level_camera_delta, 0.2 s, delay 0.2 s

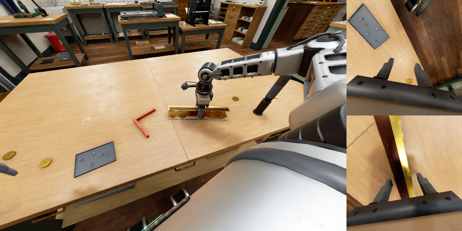R 132 429 422, 0 100 0, 2 0 100, 66. L -429 314 60, 0 100 -1, -39 0 -92, 56. Base. Head -32 48. Camera 470, 0 74 67, 100 0 0

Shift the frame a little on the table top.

R500505500500500500500
